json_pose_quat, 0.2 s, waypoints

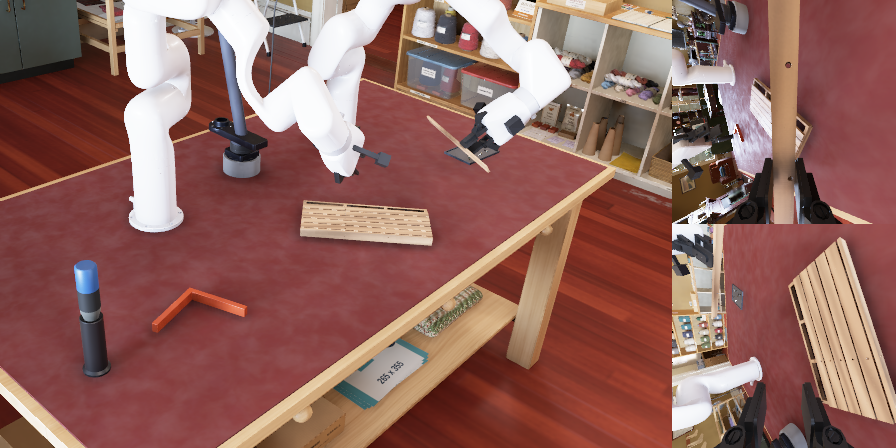R 416 -53 199, -20 74 -64, 17 -61 -77, 34. L 524 285 180, -38 -69 -61, 30 54 -79, 20. Camera 1329 -1255 915, -53 68 -51, 76 65 8
{"right": {"position": [0.416, -0.053, 0.199], "rotation": [0.422, -0.897, -0.122, 0.055], "gripper": 0.034}, "left": {"position": [0.524, 0.285, 0.180], "rotation": [0.110, -0.224, -0.870, 0.426], "gripper": 0.020}}

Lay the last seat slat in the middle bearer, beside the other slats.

{"right": {"position": [0.420, -0.068, 0.213], "rotation": [0.495, -0.863, -0.089, 0.052]}, "left": {"position": [0.514, 0.241, 0.199], "rotation": [0.100, -0.171, -0.847, 0.493], "gripper": 0.015}}
